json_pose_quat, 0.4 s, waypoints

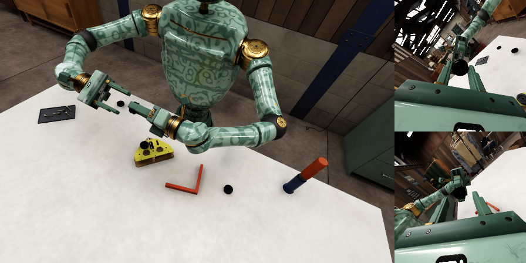R 543 -46 312, 1 100 0, 87 -1 -50, 56. L 540 11 310, 0 -100 0, -50 0 -87, 37. Base. Camera 852 313 711, -63 -19 -75, -44 89 14
{"right": {"position": [0.543, -0.046, 0.312], "rotation": [0.611, -0.614, -0.352, -0.354], "gripper": 0.056}, "left": {"position": [0.540, 0.011, 0.310], "rotation": [0.183, 0.184, -0.683, 0.682], "gripper": 0.037}, "base": [0.000, 0.000, 0.000]}

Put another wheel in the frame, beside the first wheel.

{"right": {"position": [0.541, -0.001, 0.310], "rotation": [0.611, -0.615, -0.352, -0.354]}, "left": {"gripper": 0.025}}
